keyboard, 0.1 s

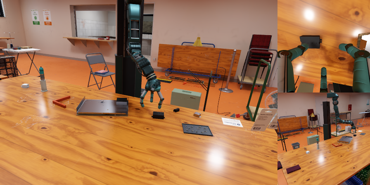R 97 419 978, -1 100 1, -81 -1 58, 97, tips 0 -57 153, 49 28 152, -49 28 153. Base. Camera 494, 2 34 94, 100 -5 0

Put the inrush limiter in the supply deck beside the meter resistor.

> d10 s4
